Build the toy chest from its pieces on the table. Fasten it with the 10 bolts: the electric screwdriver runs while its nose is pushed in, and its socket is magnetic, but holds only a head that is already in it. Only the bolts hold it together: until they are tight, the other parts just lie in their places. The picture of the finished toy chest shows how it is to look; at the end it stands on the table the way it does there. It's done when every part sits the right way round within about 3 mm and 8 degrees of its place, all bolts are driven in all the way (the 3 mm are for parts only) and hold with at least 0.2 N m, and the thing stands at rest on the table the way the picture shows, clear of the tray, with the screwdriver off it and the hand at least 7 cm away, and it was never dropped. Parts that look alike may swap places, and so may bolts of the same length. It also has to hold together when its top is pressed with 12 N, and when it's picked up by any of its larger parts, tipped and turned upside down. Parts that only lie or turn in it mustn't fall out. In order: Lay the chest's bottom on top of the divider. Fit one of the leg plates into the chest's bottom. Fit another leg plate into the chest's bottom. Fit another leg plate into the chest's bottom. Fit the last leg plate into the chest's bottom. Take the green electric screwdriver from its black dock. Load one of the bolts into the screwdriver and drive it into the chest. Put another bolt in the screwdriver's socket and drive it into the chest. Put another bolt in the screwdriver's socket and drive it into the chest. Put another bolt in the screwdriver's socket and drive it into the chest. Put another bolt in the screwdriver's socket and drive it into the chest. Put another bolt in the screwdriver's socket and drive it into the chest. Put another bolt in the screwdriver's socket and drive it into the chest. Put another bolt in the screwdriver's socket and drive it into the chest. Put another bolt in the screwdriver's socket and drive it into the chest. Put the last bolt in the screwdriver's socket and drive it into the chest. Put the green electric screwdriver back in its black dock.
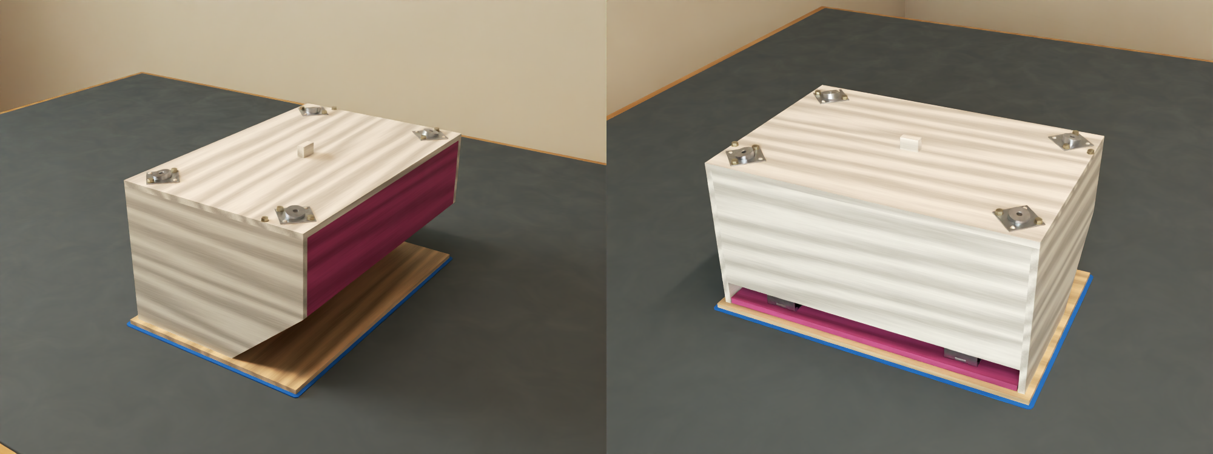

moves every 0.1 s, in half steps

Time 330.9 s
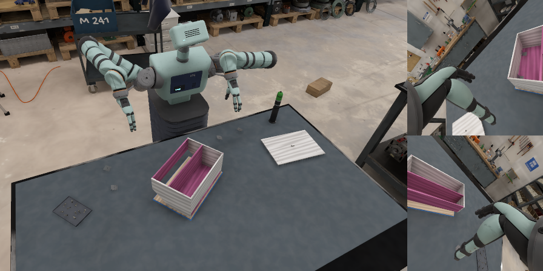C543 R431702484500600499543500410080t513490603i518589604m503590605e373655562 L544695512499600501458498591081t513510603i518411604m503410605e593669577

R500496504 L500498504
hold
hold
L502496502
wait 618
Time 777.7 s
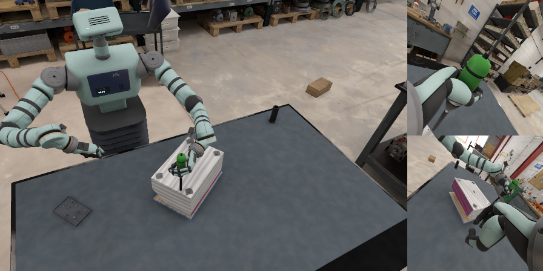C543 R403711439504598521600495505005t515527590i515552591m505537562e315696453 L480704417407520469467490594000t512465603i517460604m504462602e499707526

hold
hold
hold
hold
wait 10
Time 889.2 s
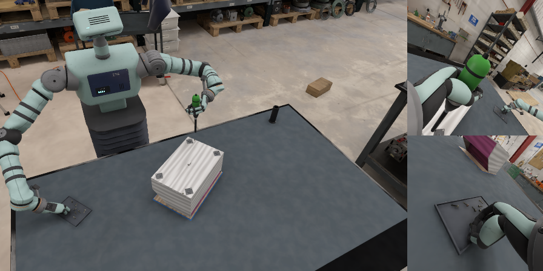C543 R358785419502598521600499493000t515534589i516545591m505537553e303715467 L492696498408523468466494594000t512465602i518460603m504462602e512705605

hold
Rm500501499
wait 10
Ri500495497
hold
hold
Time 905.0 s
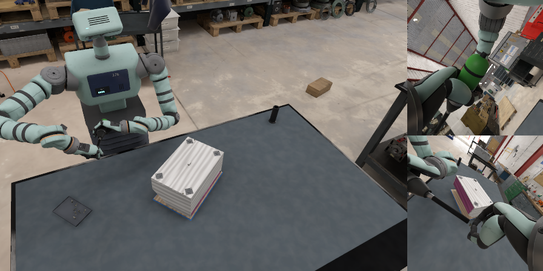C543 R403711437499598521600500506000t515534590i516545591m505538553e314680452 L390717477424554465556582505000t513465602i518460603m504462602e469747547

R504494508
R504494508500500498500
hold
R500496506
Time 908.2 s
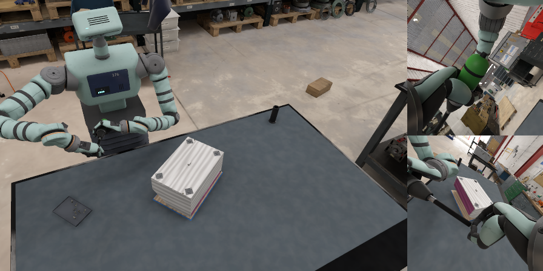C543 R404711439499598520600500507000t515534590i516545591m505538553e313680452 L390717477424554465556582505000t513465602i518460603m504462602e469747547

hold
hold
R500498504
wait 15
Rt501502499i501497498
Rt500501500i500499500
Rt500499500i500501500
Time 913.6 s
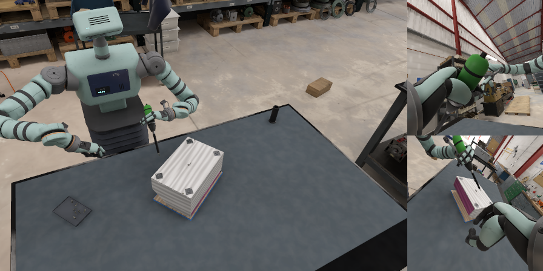C543 R404711439499598520600500506004t515527591i515552592m505537562e313680452 L445701481415538464505575566000t513465602i518460603m504462602e496738576

L606468498531480523500
L604470498531480523500
L604472498531480523500
L604478500531480523500
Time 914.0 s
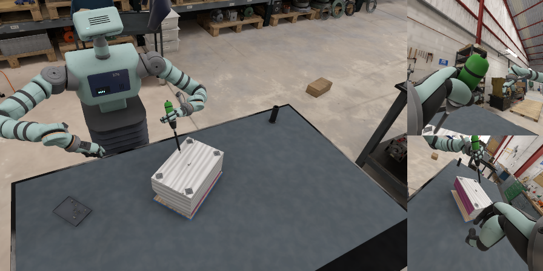C543 R404711439499598520600500506004t515527591i515552592m505537562e313680452 L469695480414531460482556581000t513465602i518460603m504462602e506726584

L604486500531480523500
L604492498531480523500
L604496498533480523500
L606498500533480523500
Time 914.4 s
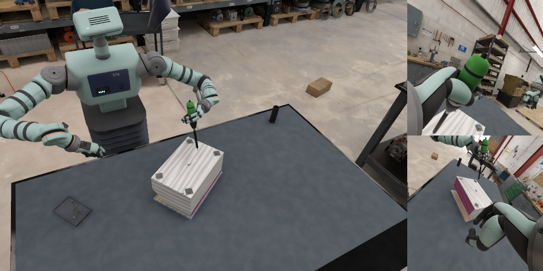C543 R404711439499598520600500506004t515527591i515552592m505537562e313680452 L492694479415525454462531587000t512465602i518460603m504462602e513714590

L604498502531480523500
L598502500528480521500
L586508498526482517500
L570516498522486514500
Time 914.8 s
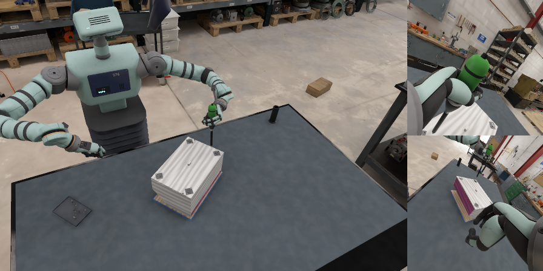C543 R404711439499598520600500506004t515527591i515552592m505537562e313680452 L512695479417522449449507586000t512465602i518460603m504462602e517704591

L550520501516488510500
L530522501510492506500
L514520502
L502512502
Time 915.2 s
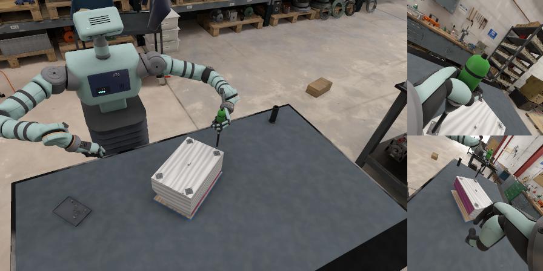C543 R404711439499598520600500506004t515527591i515552592m505537562e313680452 L522701478419521446444494582000t512465602i518460603m504462602e517704591

L498504502
L498500500
hold
hold
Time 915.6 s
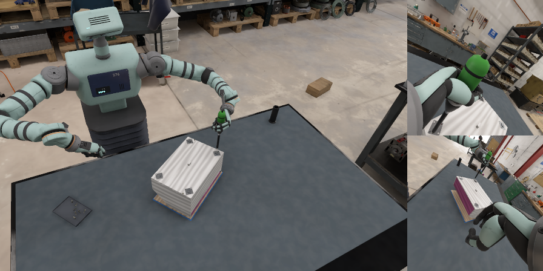C543 R404711439499598520600500506004t515527591i515552592m505537562e313680452 L522703478419521446443495582000t512465602i518460603m504462602e517705590

L496494502
hold
L496494502502500500500
hold
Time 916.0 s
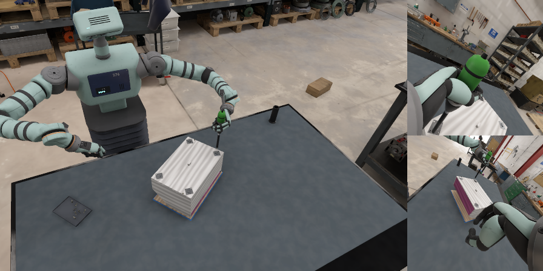C543 R404711439499598520600500506004t515527591i515552592m505537562e313680452 L522703478419521446443494582000t512465602i518460603m504462602e517704590

hold
hold
hold
hold
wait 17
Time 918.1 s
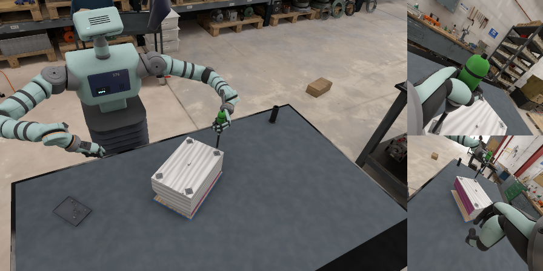C543 R404711439499598520600500506004t515527591i515552592m505537562e313680452 L522703478419521446443494582000t512465602i518460603m504462602e517704590

hold
hold
hold
hold
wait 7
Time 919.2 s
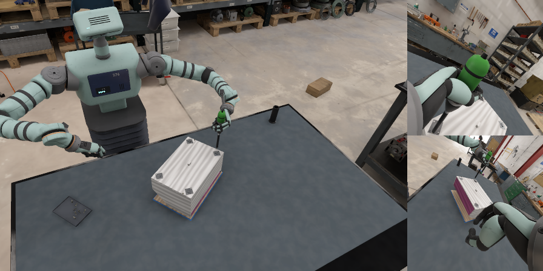C543 R404711439499598520600500506004t515527591i515552592m505537562e313680452 L522703478419521446443494582000t512465602i518460603m504462602e517704590

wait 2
L498496502
L500498502
L502498500
L504498496
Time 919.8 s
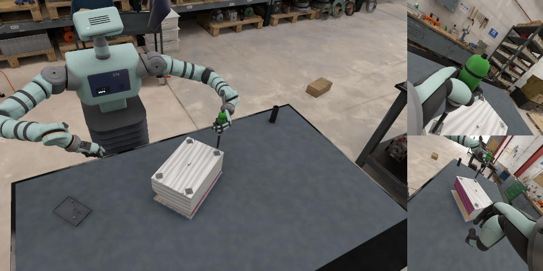C543 R404711439499598520600500506004t515527591i515552592m505537562e313680452 L523703478419521446443494582000t512465602i518460603m504462602e517704590

L506498496
L506500498
L502502500
L500500502
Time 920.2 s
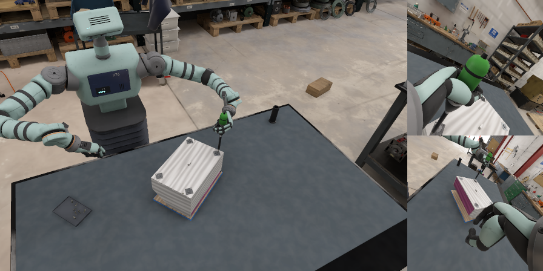C543 R404711439499598520600500506004t515527591i515552592m505537562e313680452 L524704477419521446444494582000t512465602i518460603m504462602e517705588

L498498502
hold
hold
hold
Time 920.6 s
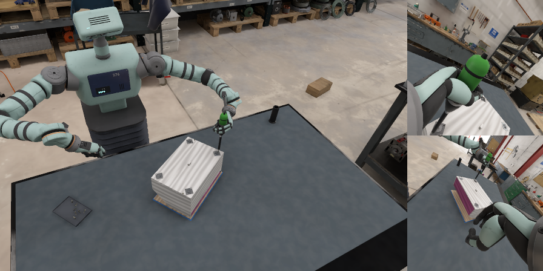C543 R404711439499598520600500506004t515527591i515552592m505537562e313680452 L524705477419521446443494582000t512465602i518460603m504462602e517706588

hold
hold
hold
hold
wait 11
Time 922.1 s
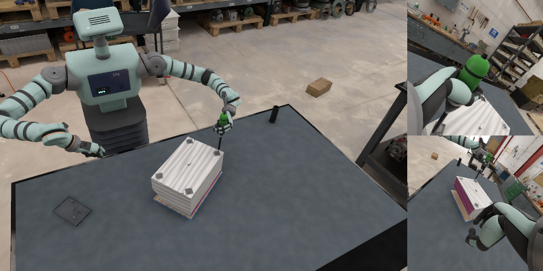C543 R404711439499598520600500506004t515527591i515552592m505537562e313680452 L524705477419521446443494582000t512465602i518460603m504462602e517706588

hold
hold
hold
hold
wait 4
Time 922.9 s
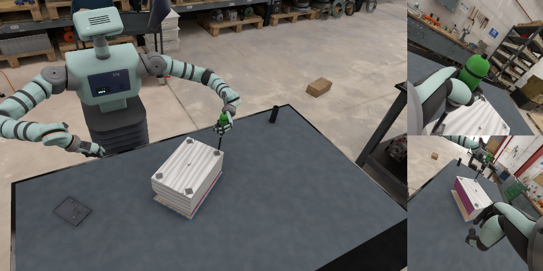C543 R404711439499598520600500506004t515527591i515552592m505537562e313680452 L524705477419521446443494582000t512465602i518460603m504462602e517706588

hold
hold
Lt508482491
hold
hold
Lt508482492i498519489
hold
hold
Li498520488
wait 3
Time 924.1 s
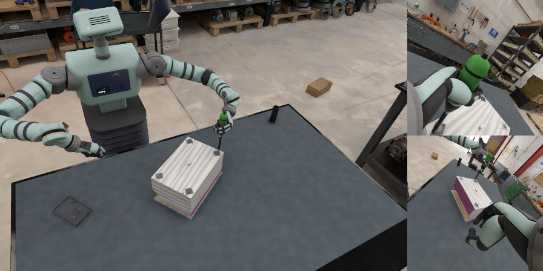C543 R404711439499598520600500506004t515527591i515552592m505537562e313680452 L524705477419521446443494582000t513465602i518460604m504462602e517706588

hold
hold
hold
hold
hold
hold
hold
Lt507482492
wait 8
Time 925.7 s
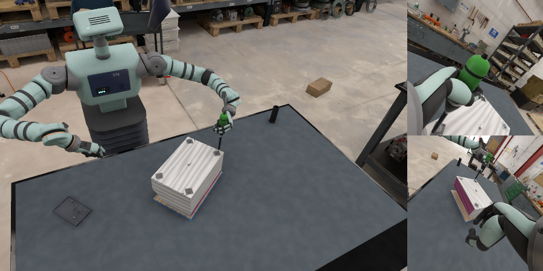C543 R404711439499598520600500506004t515527591i515552592m505537562e313680452 L524705477419521446443494582000t513465602i517460604m504462602e517706588

hold
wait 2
L496498500
hold
L496498500
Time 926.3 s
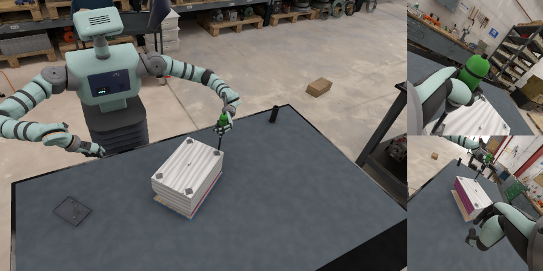C543 R404711439499598520600500506004t515527591i515552592m505537562e313680452 L524705477419521446443494582000t513465602i517460604m504462602e517706588

hold
L498498500
hold
L496498502
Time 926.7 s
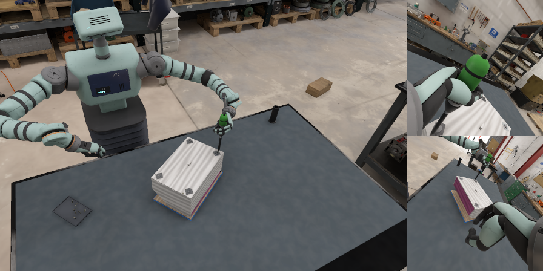C543 R404711439499598520600500506004t515527591i515552592m505537562e313680452 L524706476419521446443494582000t513465602i517460604m504462602e517706588

L496498502
L496498502
L496498502
hold
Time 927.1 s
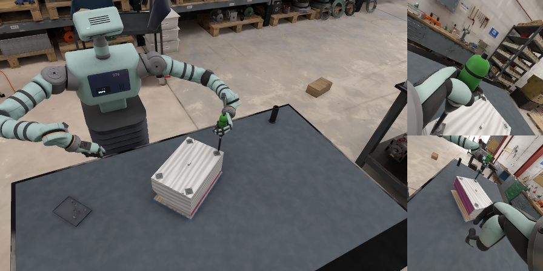C543 R404711439499598520600500506004t515527591i515552592m505537562e313680452 L524706476419521446443494582000t513465602i517460604m504462602e516707588

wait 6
L498496502
L498498502i498521487
hold
L496498502
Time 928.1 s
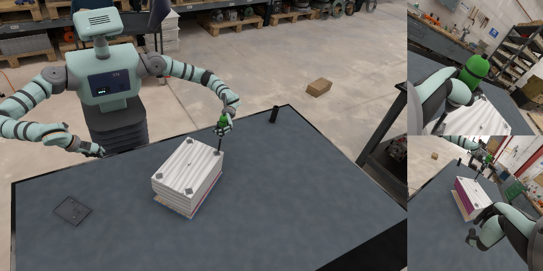C543 R404711439499598520600500506004t515527591i515552592m505537562e313680452 L524707476419521446443494582000t513465602i517460604m504462602e516707588

hold
L496498502
L498498500e502496498
L498498500
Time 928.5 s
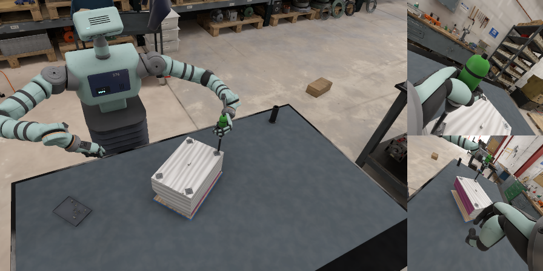C543 R404711439499598520600500506004t515527591i515552592m505537562e313680452 L524707476419521446443494582000t513465602i517460604m504462601e516707588

L498500502
L498500502
L498500502
L498502502
hold
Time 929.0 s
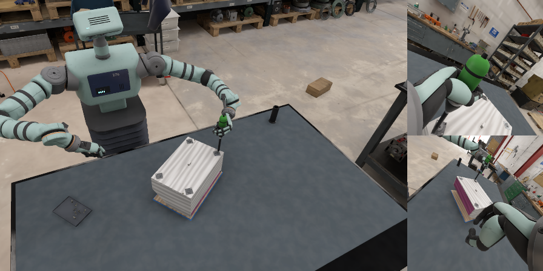C543 R404711439499598520600500506004t515527591i515552592m505537562e313680452 L524707476419522446443494582000t513465602i517460604m504462601e517707588

hold
hold
L498502502
hold
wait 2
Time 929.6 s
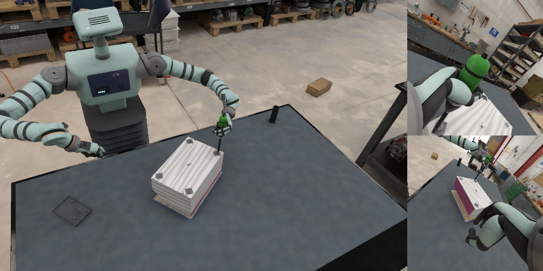C543 R404711439499598520600500506004t515527591i515552592m505537562e313680452 L524708476419522446443494582000t513465602i517460604m504462601e516707588

hold
L498502502
hold
hold
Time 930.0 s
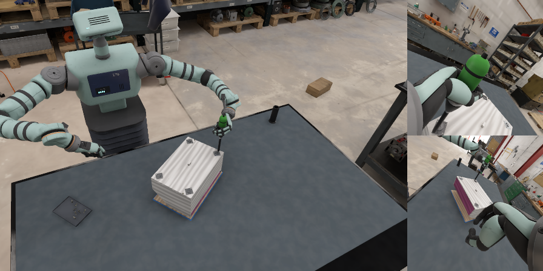C543 R404711439499598520600500506004t515527591i515552592m505537562e313680452 L524708477419522446443494582000t513465602i517460604m504462601e516707588

hold
L498502500
hold
L498502502
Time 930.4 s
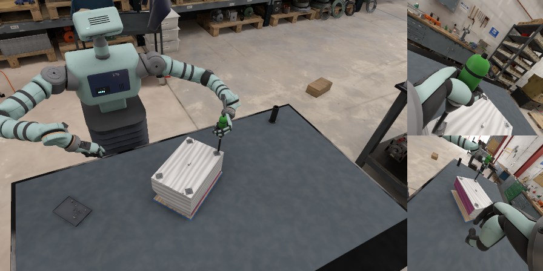C543 R404711439499598520600500506004t515527591i515552592m505537562e313680452 L524708476419522446443494582000t513465602i517460604m504462601e516707588

L498502502
Lt506483493
hold
L498502502
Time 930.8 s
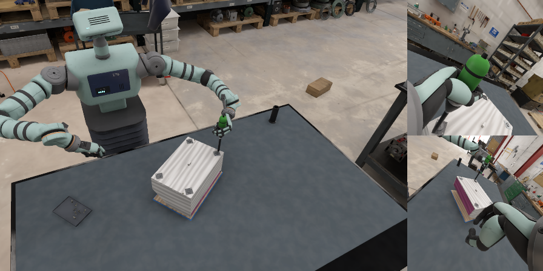C543 R404711439499598520600500506004t515527591i515552592m505537562e313680452 L524708476419522446443494582000t513465603i517461603m504463601e516707588

Lt507482492
hold
hold
hold
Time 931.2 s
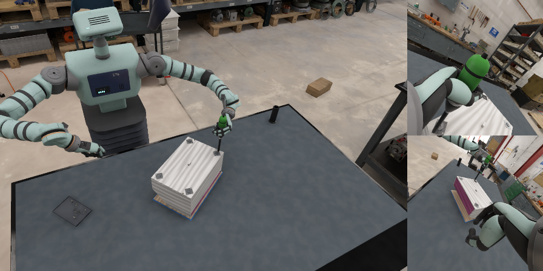C543 R404711439499598520600500506004t515527591i515552592m505537562e313680452 L524708476419522446443494582000t513465602i517461603m504463601e516707588

L498502502
L498504502
hold
hold
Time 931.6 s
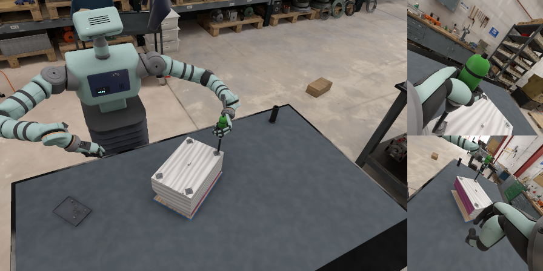C543 R404711439499598520600500506004t515527591i515552592m505537562e313680452 L524709477419522446443494582000t513465602i517461603m504463601e516707588

L498504502
hold
hold
hold
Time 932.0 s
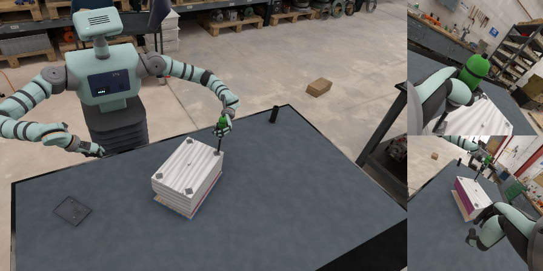C543 R404711439499598520600500506004t515527591i515552592m505537562e313680452 L524709477419522446443494582000t513465602i517461603m504463601e516707588

hold
hold
hold
L500504500t506482492
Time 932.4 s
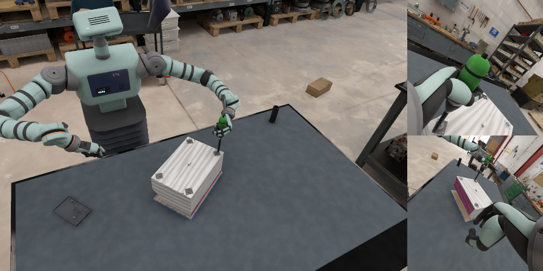C543 R404711439499598520600500506004t515527591i515552592m505537562e313680452 L524709477419522446443494582000t513465602i517461603m504463601e516707588

hold
hold
hold
L498504502
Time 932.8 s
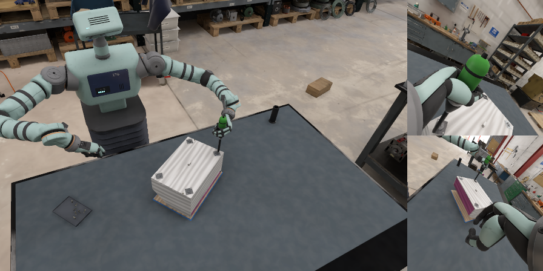C543 R404711439499598520600500506004t515527591i515552592m505537562e313680452 L524709476419522446443494582000t513465602i517461603m504463601e516708588

hold
hold
hold
hold
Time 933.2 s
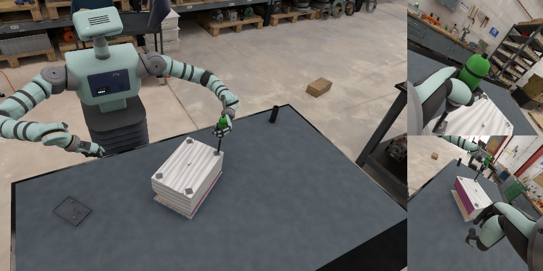C543 R404711439499598520600500506004t515527591i515552592m505537562e313680452 L524709476419522446443494582000t513465602i517461603m504463601e516708588

hold
hold
hold
hold
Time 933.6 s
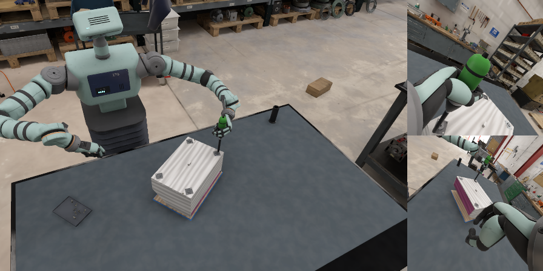C543 R404711439499598520600500506004t515527591i515552592m505537562e313680452 L524709476419522445443494582000t513466603i517461603m504463601e516708588

hold
hold
hold
hold
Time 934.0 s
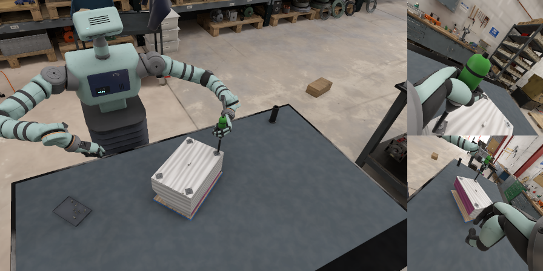C543 R404711439499598520600500506004t515527591i515552592m505537562e313680452 L524709476419522446443494582000t513466603i517461603m504463601e516708588

hold
L498500502
L498496502
L498494502
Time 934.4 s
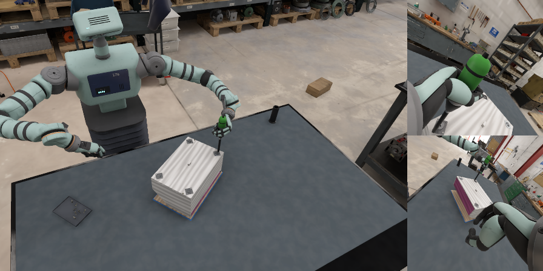C543 R404711439499598520600500506004t515527591i515552592m505537562e313680452 L524709476419522446443494582000t513466603i517461603m504463601e516708588

L498490502
L500488502i498520488
L500480502
L496470502
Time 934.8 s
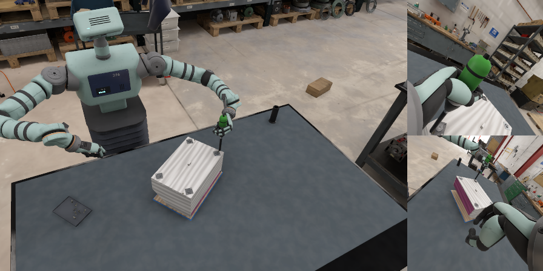C543 R404711439499598520600500506004t515527591i515552592m505537562e313680452 L524707476419521446443494582000t512465602i517461603m504463601e516707588

L494458502500500498500
L496444502
L496446500
L496460500
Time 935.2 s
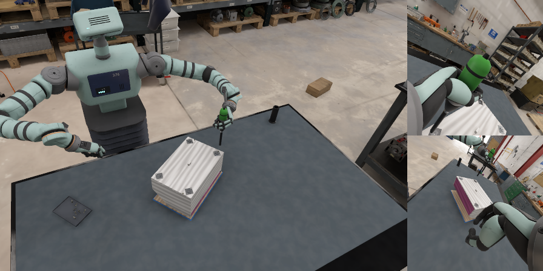C543 R404711439499598520600500506004t515527591i515552592m505537562e313680452 L524697476419521446443494582000t512465602i517461603m504463601e518701588

L496476502
L498488502
hold
hold
L496496502
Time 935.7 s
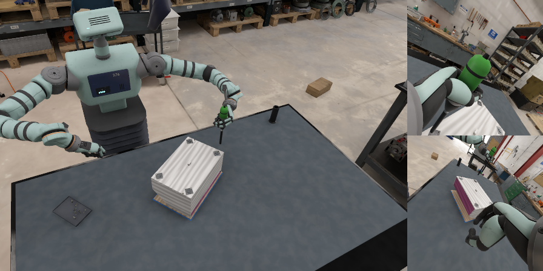C543 R404711439499598520600500506004t515527591i515552592m505537562e313680452 L524695476419521446443494582000t512465602i517461603m504463601e519699588

hold
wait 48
R496500500
R492506496
R486518492500502500500
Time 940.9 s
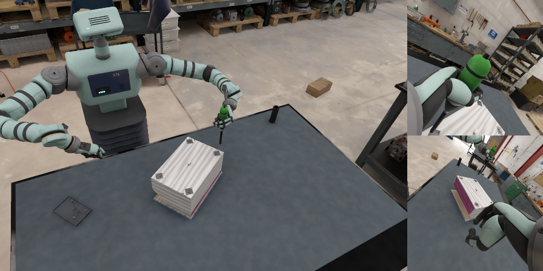C543 R404712439499598520600500506004t515527591i515552592m505537562e313680452 L524695476419521446443494582000t512465602i517461603m504463601e519699588

R478534486
R470552479500504500500i500499500e482520508
R461568471500506500500t500501500
R457578467500506500500i500499499
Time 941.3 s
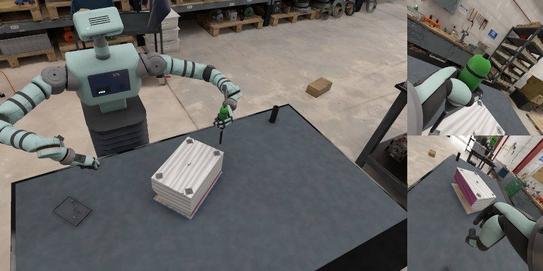C543 R397725433500598521600500503004t515528591i515551592m505537562e309685454 L524695476419521446443494582000t512465602i517461603m504463601e519700588

R451582465498506500500t500503498i500497498m500499499
R449584465498504500500t501505498i501495498m500500497
R453588465498504500500t501506497i501494497
R461590467500506500500t501504499i501496499m500500497
